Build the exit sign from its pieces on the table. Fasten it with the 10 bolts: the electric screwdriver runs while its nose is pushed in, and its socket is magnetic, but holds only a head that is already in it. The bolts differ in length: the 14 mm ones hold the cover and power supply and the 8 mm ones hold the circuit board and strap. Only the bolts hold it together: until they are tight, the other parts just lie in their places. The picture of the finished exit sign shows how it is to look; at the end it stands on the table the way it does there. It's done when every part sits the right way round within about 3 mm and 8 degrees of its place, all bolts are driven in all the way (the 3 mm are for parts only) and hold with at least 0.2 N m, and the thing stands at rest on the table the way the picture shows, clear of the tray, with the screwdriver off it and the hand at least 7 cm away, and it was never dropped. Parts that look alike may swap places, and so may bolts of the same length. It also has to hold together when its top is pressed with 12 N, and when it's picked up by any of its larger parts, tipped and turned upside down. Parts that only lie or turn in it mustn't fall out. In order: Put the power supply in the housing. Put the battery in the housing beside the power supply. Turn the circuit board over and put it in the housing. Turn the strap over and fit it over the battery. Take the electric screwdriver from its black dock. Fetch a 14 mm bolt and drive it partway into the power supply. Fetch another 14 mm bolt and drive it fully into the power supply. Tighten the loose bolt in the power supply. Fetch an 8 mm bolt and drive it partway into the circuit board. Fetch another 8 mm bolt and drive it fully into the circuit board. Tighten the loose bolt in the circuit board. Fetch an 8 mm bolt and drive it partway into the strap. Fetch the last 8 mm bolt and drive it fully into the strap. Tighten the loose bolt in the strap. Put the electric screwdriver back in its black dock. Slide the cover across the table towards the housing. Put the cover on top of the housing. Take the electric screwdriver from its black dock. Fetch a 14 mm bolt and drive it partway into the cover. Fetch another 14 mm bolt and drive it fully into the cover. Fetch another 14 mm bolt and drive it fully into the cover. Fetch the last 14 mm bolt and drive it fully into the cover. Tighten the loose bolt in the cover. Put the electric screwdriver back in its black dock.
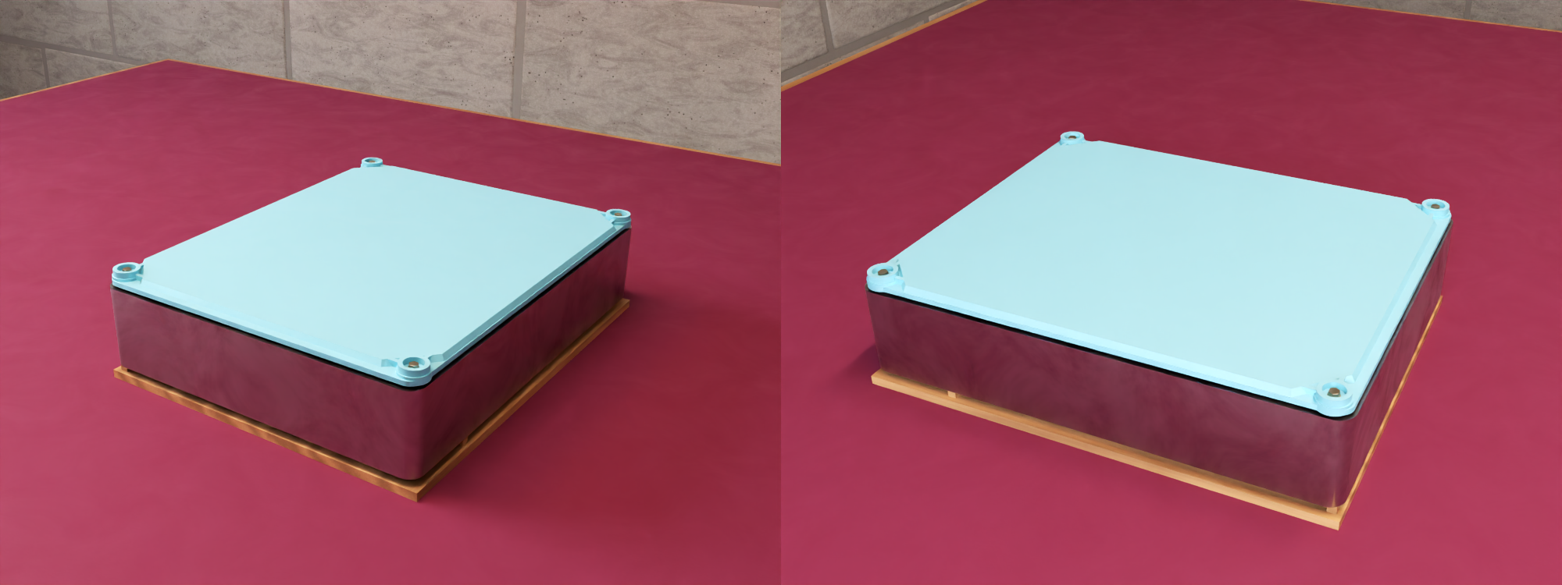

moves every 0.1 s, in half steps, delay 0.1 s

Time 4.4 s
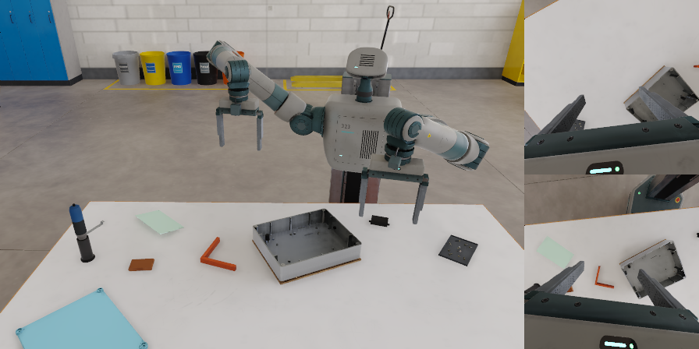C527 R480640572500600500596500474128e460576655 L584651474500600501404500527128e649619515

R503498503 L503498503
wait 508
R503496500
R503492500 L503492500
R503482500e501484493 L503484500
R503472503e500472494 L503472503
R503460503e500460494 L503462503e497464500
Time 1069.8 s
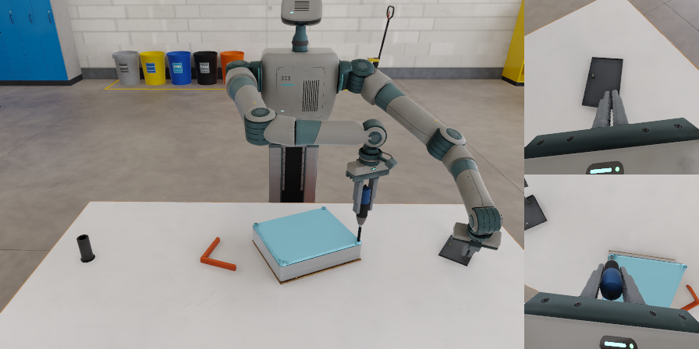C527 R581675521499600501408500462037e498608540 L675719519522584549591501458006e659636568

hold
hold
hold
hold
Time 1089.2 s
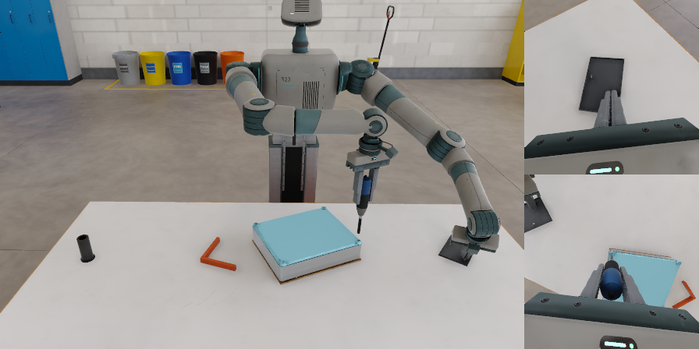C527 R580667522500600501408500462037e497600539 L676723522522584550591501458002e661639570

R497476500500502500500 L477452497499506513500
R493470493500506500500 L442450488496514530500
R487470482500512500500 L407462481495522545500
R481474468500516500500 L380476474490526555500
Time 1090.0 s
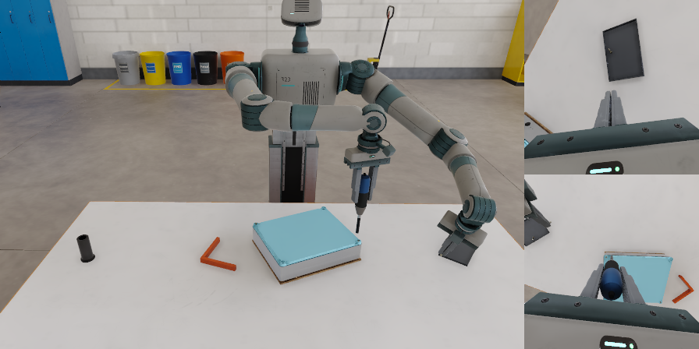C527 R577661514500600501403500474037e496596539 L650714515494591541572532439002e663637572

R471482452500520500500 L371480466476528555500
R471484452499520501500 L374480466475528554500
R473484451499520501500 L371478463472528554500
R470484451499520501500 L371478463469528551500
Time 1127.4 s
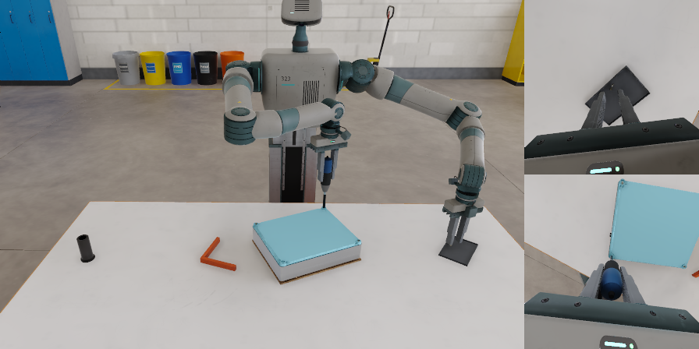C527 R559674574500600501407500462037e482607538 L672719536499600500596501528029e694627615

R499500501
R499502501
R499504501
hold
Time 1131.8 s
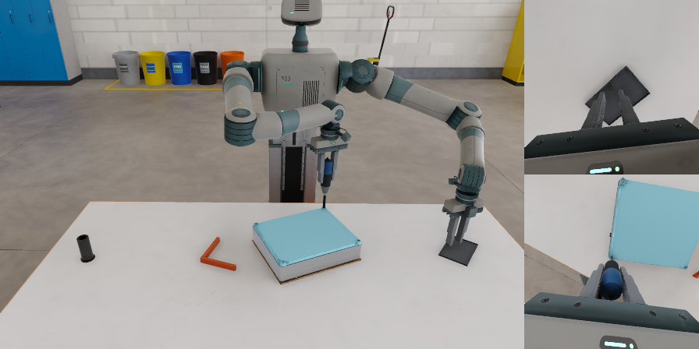C527 R559676574500600501407500462037e482608538 L672719536499600500596501528029e694627615

hold
hold
hold
hold
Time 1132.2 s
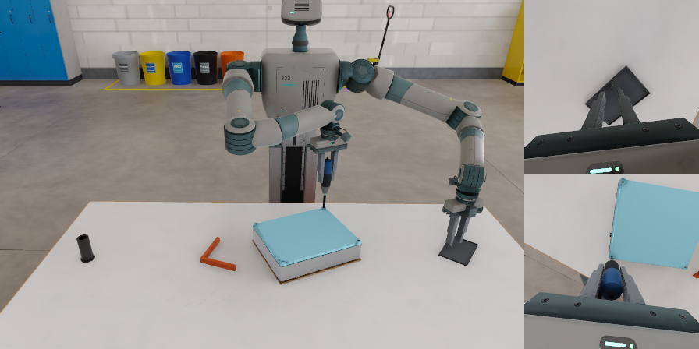C527 R559676574500600501407500462037e482616539 L672719536499600500596501528029e694627615

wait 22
R497500503
R496496501
R497492503
R497492503
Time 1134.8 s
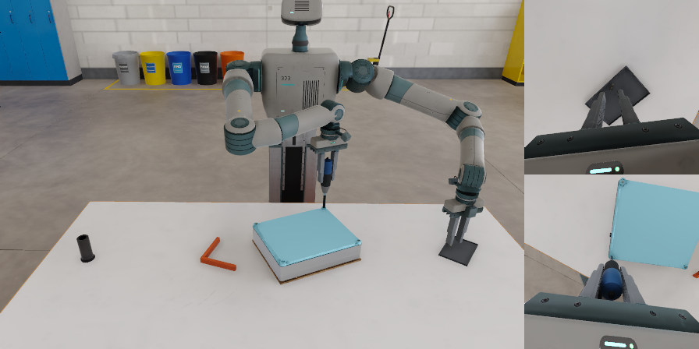C527 R559675574500600501407500462037e482616539 L672719536499600500596501528029e694627615

R497490503
R497488503
R497484503
R497482503
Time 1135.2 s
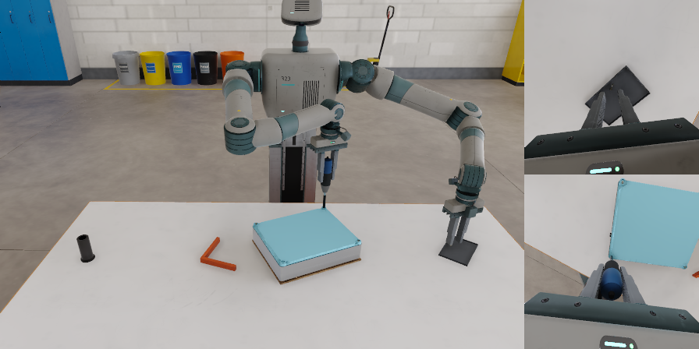C527 R559675574500600501407500462037e482616539 L672720536499600500596501528029e694627615

R499482501
R499482501
R499478501
R499474504
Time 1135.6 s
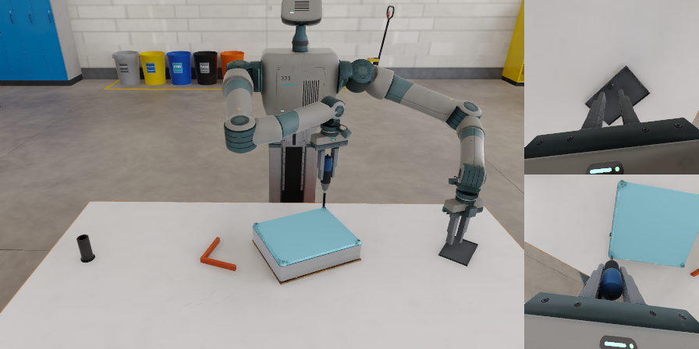C527 R559672574499600501407500462037e482614539 L672719536499600500596501528029e694627615

R497474506
R497474509
R496478507
R496482507
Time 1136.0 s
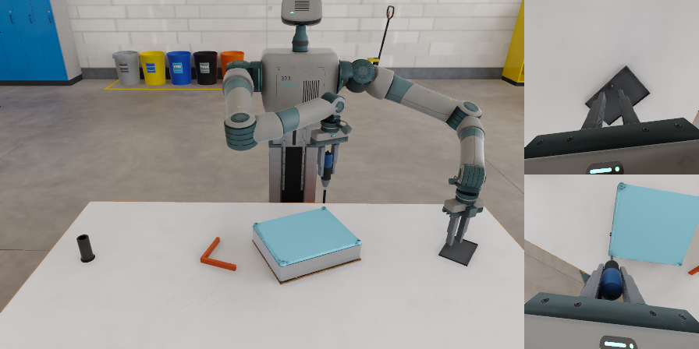C527 R559668575499600501407500462037e483611539 L672719536499600500596501528029e694627615

R496488504
hold
hold
hold
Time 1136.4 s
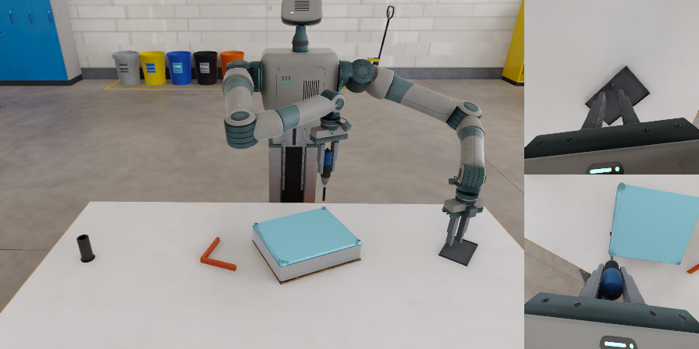C527 R558667575499600501407500462037e483610538 L672719536499600500596501528029e694627615

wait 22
L499498501500500500503
hold
L499498501500500500497
hold
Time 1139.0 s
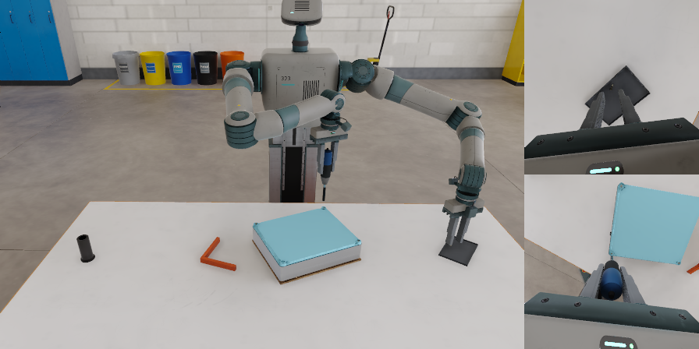C527 R558667575499600501407500462037e483610538 L672720536499600500596501528032e694627615

hold
hold
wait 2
L499498501500500500497
L497502503
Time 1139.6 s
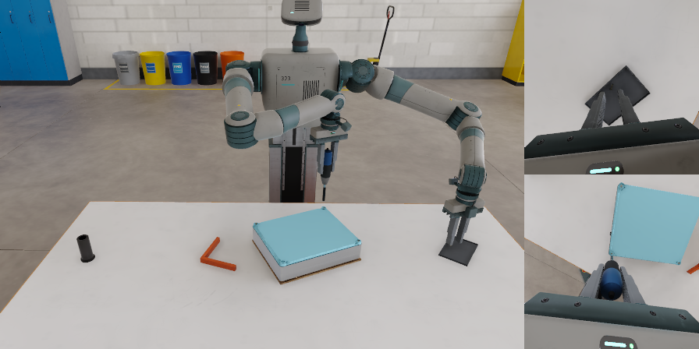C527 R558667575499600501407500462037e483610538 L672720536499600500596501528029e694627615

L497506503499500499497
L497510503
L497512503499500499497
L499512501500498500500
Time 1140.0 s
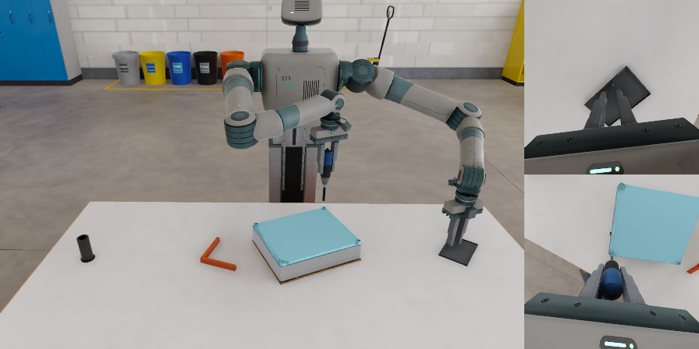C527 R558667575499600501407500462037e483610538 L672721536500600500596500528023e694627615

L500512503500498500497
L500510503
L499508501500500500497
L497506503
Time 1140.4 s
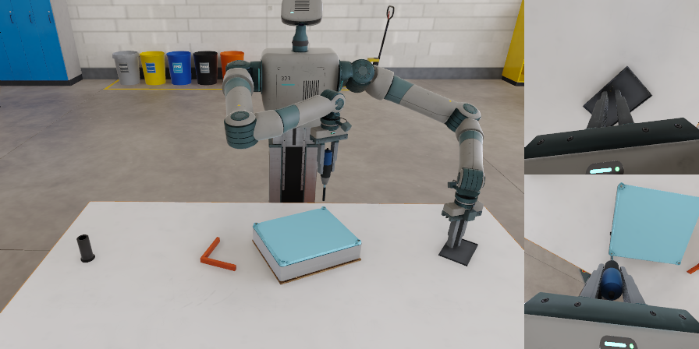C527 R558667575499600501407500462037e483610538 L672723536500600500596500529017e693628615

L497504503500500500496
L497502503
L499500501
L499500501
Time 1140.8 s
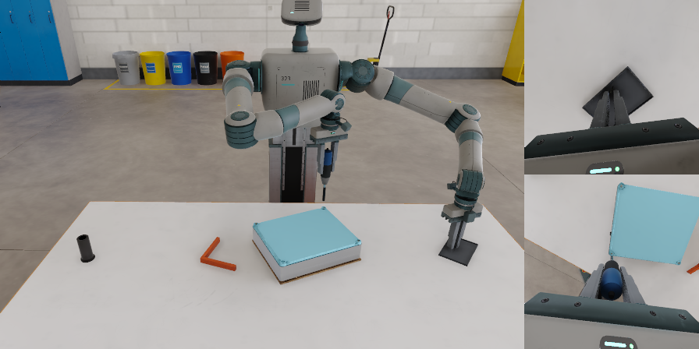C527 R558667575499600501407500462037e483610538 L672725536499600500596501529010e693629614

hold
L499500501
L499500501
L497502503
L499498501
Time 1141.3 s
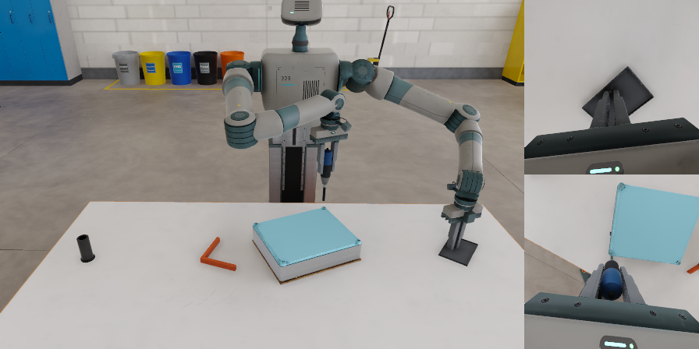C527 R558667575500600501407500462037e483610538 L672725536500600500596500529010e693629614

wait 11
L499498501500500500497
hold
L497498503500500500497
hold
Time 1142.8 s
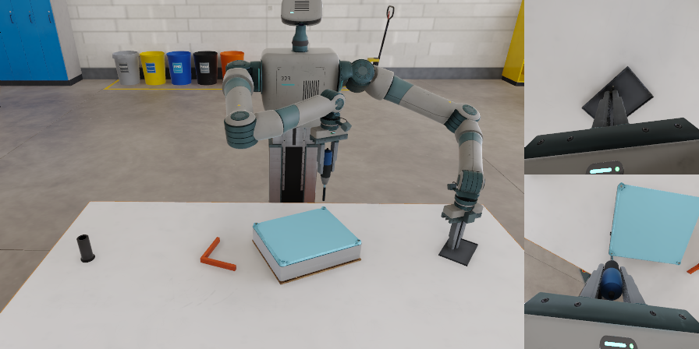C527 R558667575499600501407500462037e483610538 L672725536499600500596501529006e693629614

L501496499
L511490491500500500507
L521486484
L523488483
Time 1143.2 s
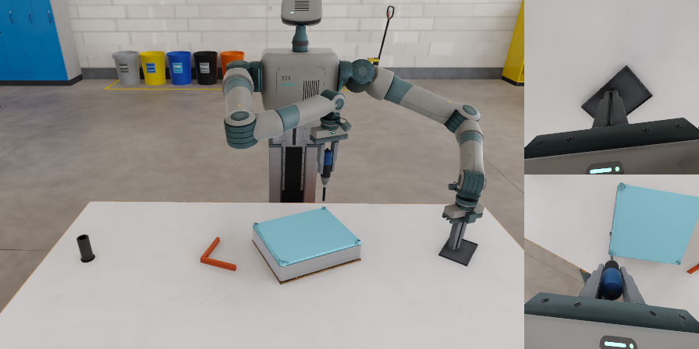C527 R558667575499600501407500462037e483610538 L673724535499600500596501529006e693629614

L520494486
L511498491499500499500
L507500496
L501498499
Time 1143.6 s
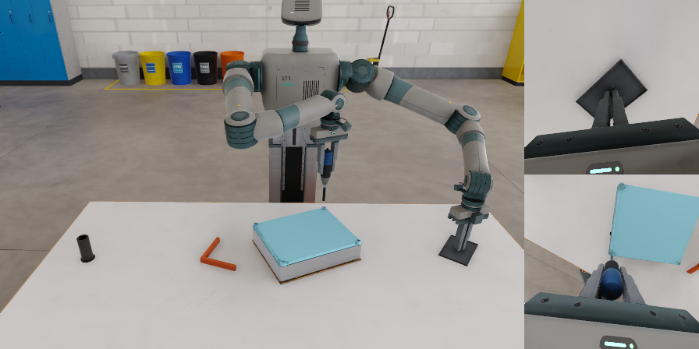C527 R558667575499600501407500462037e483610538 L676724533499600500596501529006e692630613

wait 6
L499498501
L497500503
hold
L497502503
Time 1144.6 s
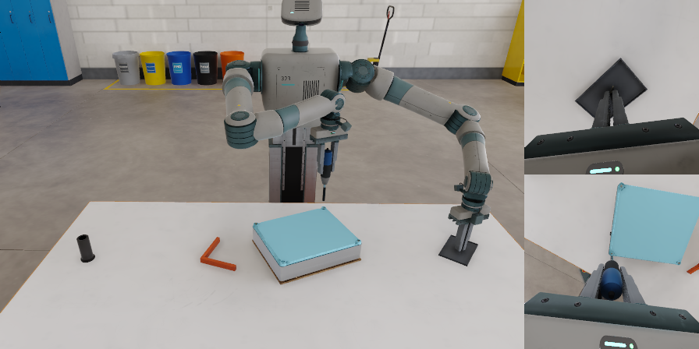C527 R558667575499600501407500462037e483610539 L676724533500600500596500529006e692630612

hold
hold
L499500501
hold
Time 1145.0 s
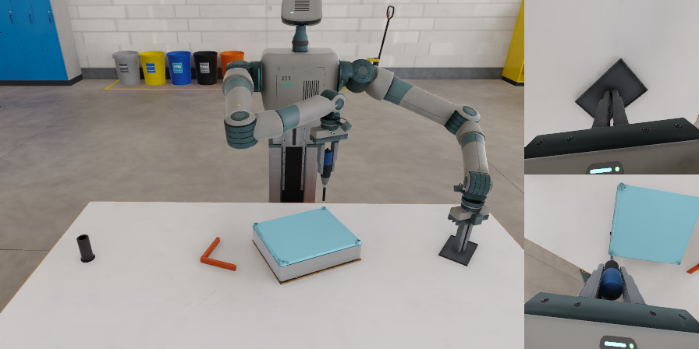C527 R558667575499600501407500462037e483610539 L676725533500600500596500529006e692630612

L497502503
L499496501
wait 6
L497498503
L497498503500500500515
L499498504500500500507
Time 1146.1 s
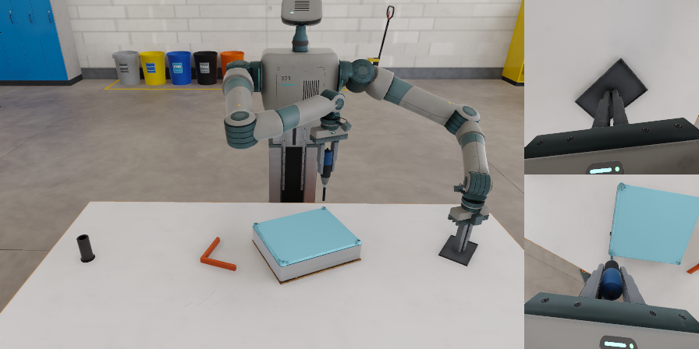C527 R558667575499600501407500462037e483610538 L676725533500600500596500529006e692630612

hold
hold
L497492503
L497478506504500501500
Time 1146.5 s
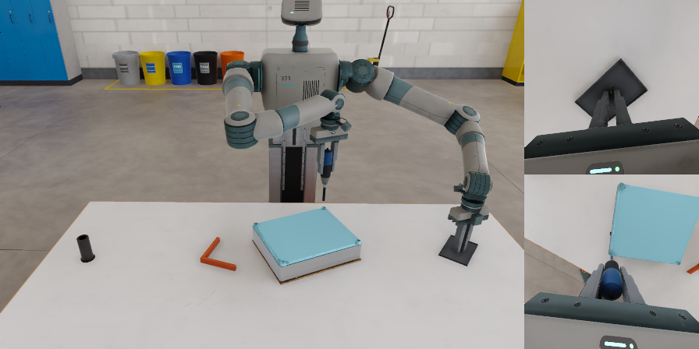C527 R558667575499600501407500462037e483610538 L676725533500600500596500529013e692630612

L496466513511500503500
L494466520521500507500
L492474526528500508500
L492482523526500508500
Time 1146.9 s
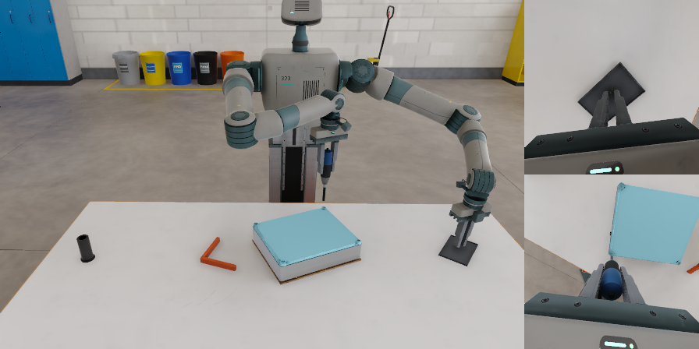C527 R558667575499600501407500462037e483610538 L676721535497600507596501529013e692629611

L492488517520500506500
L494490511513500504500
L496494510509500503500
hold
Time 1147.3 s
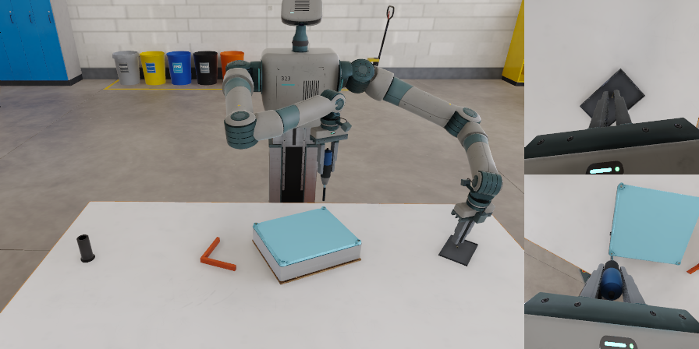C527 R558667575499600501407500462037e483610538 L675719537493598519596501529013e690630607

L497496503
hold
hold
hold
hold
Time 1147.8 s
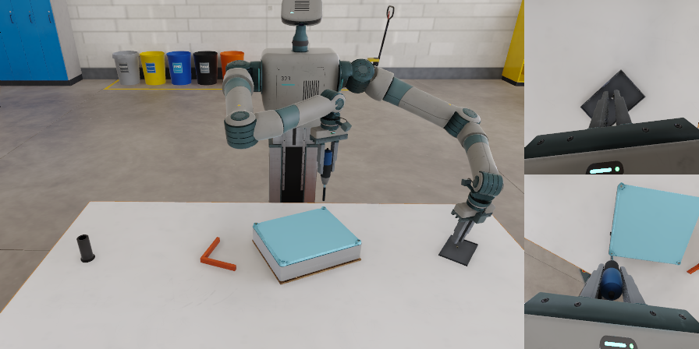C527 R558667575499600501407500462037e483610539 L675719538493598520596501529013e690630606

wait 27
L499498501499502499496
L500498503499514499500
L501496504499530499500
L503496506499546499500
L504496504500558500500
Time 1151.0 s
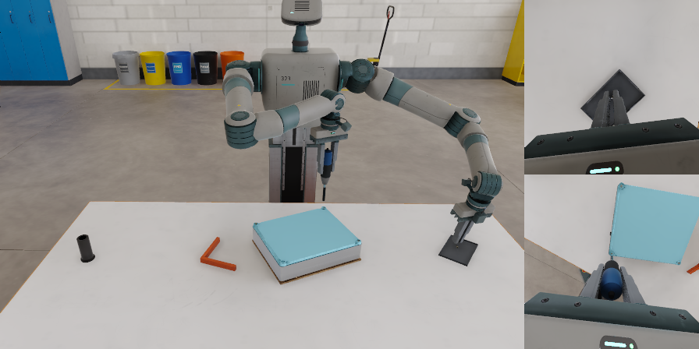C527 R558667575499600501407500462037e483610539 L675719538495598520598501522008e690630606

L504498504501556499500
L501498501501548499500
L499498499500534500500e501472479
L499498501500522500500e507444470
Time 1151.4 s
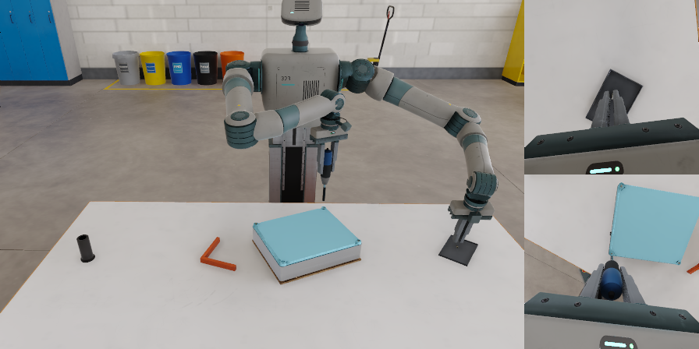C527 R558667575499600501407500462037e483610539 L676719538502598520600500491008e690630605

L501496504500512500500e508432469
L500496506500506500500e504442473
L501496504
hold
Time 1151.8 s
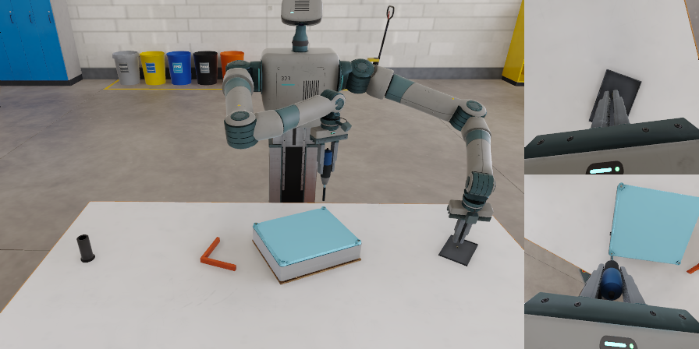C527 R558667575499600501407500462037e483610539 L676719538504598520598500480008e691620601

hold
hold
hold
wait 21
Le497496492
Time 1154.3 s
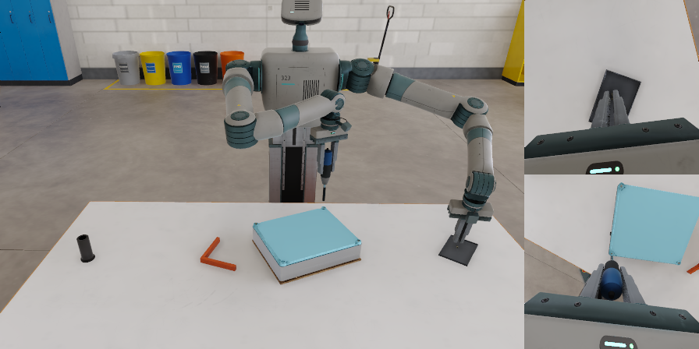C527 R558667575499600501407500462037e483610539 L676719538504598520598500480008e691618601

hold
L497500503
L499506504e497498492
L500510506
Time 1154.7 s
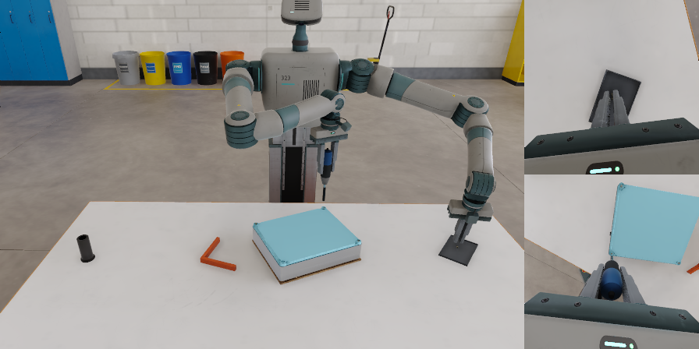C527 R558667575499600501407500462037e483610539 L676719538504598520598500480008e691618600

L500512503e496496487
L499512504
L499510504e494494486
L499508504
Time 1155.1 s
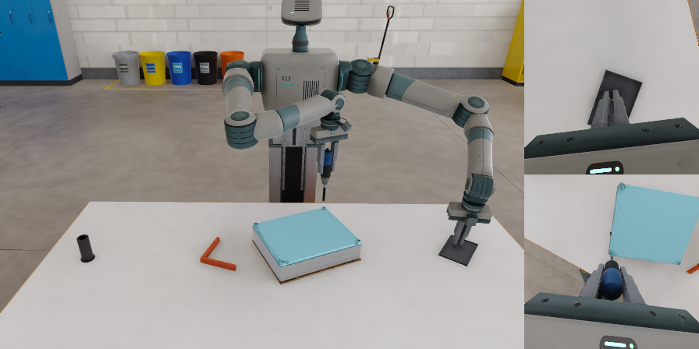C527 R558667575499600501407500462037e483610538 L676722538504598520598500480008e691617599

L499508504
L499506504
L499504504
hold
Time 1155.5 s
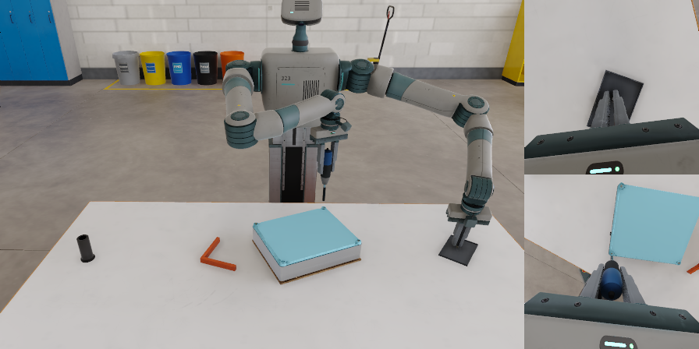C527 R558667575499600501407500462037e483610539 L676724539504598520598500480008e691616599

hold
L499500501e496496490
L500502503
hold
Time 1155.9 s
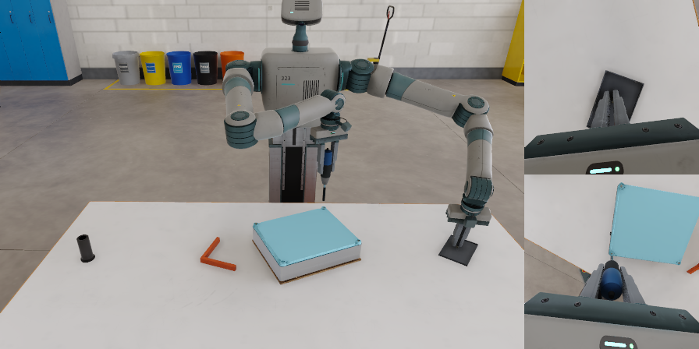C527 R558667575499600501407500462037e483610539 L676724539504598520598500480008e691616598

L499500504
L497500503
L497502503
L499498501
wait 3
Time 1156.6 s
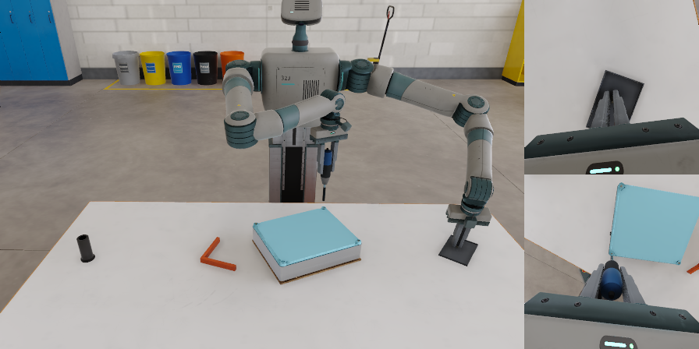C527 R558667575499600501407500462037e483610539 L676724539504598520598500480008e690616598

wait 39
L497498503500500500497
hold
L497498503500500500497
hold
